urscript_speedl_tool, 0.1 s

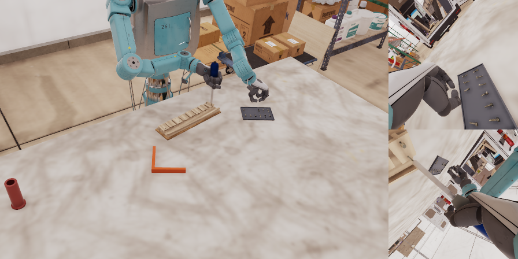R 154 887 1374, 27 5 -96, 96 2 27, 0, tips 37 63 103, 19 34 73, 6 33 72. L 360 1017 1449, -1 100 0, -92 -1 -39, 0, tips 18 -36 106, 19 -58 108, 6 -44 74. Base. Camera 1060, 4 64 77, 100 -6 0

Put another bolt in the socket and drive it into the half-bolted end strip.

speedl(in_tool([0.000, 0.000, 0.000, 0.00, 0.00, 0.00]), a=5) # right
rq_move(255) # right
set_thumb([0.000, 0.000, 0.000]) # right
set_index([0.000, 0.000, 0.000]) # right
set_middle([0.000, 0.000, 0.000]) # right
speedl(in_tool([0.000, 0.000, 0.000, 0.00, 0.00, 0.00]), a=5) # left
rq_move(255) # left
set_thumb([0.000, 0.000, 0.000]) # left
set_index([0.000, 0.000, 0.000]) # left
set_middle([0.000, 0.000, 0.000]) # left
set_base([0.000, 0.000, 0.00])
